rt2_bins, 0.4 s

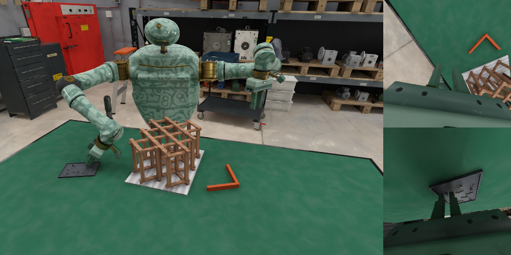R 514 -310 20, -2 -61 -79, 100 -3 0, 12. L 440 419 274, 0 0 -100, 56 -83 0, 26. Base. Camera 1320 127 628, -88 2 -47, 1 100 2

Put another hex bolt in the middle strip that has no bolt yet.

0 128 128 126 127 128 128 227 128 128 128 128 128 128 194 128 128 128
